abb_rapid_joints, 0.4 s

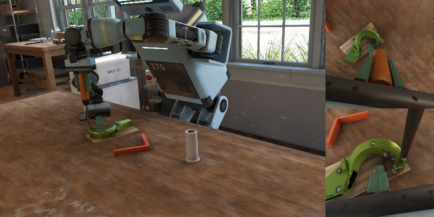R joints 119 28 -118 104 -144 17 54, 537 13 781, 36 68 -64, 89 -46 1, 0. L joints 139 3 -105 63 -68 87 87, 580 -4 970, 0 1 -100, 49 -87 -1, 32. Torso joints 356. Base. Camera 1262 1144 1264, -67 -68 -30, -70 71 -7
T_ROB_R: MoveAbsJ [118.8,28.1,-118.5,103.5,-144.3,17.2,53.6], vmax, fine, tool0;
T_ROB_R: g_MoveTo 0.0;
T_ROB_L: MoveAbsJ [139.0,2.6,-104.6,63.3,-67.5,86.5,86.6], vmax, fine, tool0;
T_ROB_L: g_MoveTo 32.0;
Set_torso [355.6];
Set_base [0.0,0.0,0.0];

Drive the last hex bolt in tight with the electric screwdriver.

T_ROB_R: MoveAbsJ [118.5,27.7,-119.0,102.9,-144.1,17.4,53.6], vmax, fine, tool0;
T_ROB_L: MoveAbsJ [139.2,2.7,-104.5,63.1,-67.5,86.7,86.4], vmax, fine, tool0;
T_ROB_L: g_MoveTo 0.0;
